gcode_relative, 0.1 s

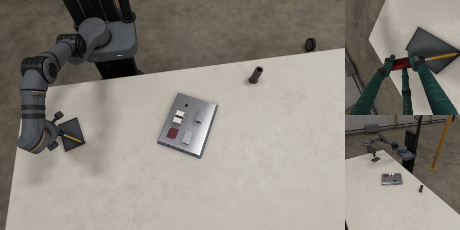R 516 -222 83, -49 -28 -82, -6 95 -29, 45. Base. Camera 935 288 1002, -40 4 -92, 14 99 -2

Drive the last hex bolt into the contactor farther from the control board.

G91 G1 X-0.8 Y1.0 Z11.1 A0.3 B-0.6 C0.0 S30.0
